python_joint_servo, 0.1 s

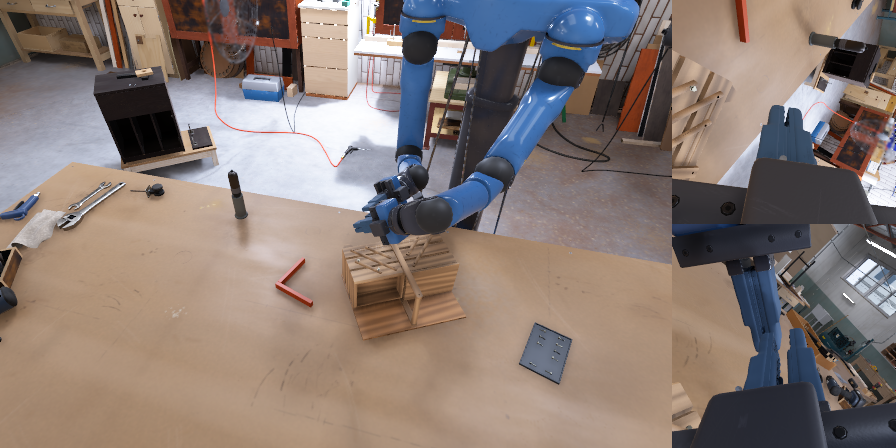R joints -29 11 106 -60 -39 -6, 656 -32 293, 99 -7 8, -11 -55 83, 11. L joints -6 57 52 56 -100 10, 702 -30 279, -5 -81 -58, -16 -57 80, 2. Torso joints 604. Base. Camera 1336 359 948, -60 -44 -67, -58 81 -1
right.servo_j([-0.513, 0.198, 1.858, -1.047, -0.684, -0.105])
right.gripper.move(0.011)
left.servo_j([-0.099, 0.995, 0.909, 0.969, -1.744, 0.166])
left.gripper.move(0.002)
torso.move(0.604)
base.move(0.000, 0.000, 0.000)

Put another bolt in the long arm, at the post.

right.servo_j([-0.514, 0.199, 1.857, -1.047, -0.686, -0.105])
left.servo_j([-0.117, 1.003, 0.904, 0.993, -1.738, 0.232])
left.gripper.move(0.000)
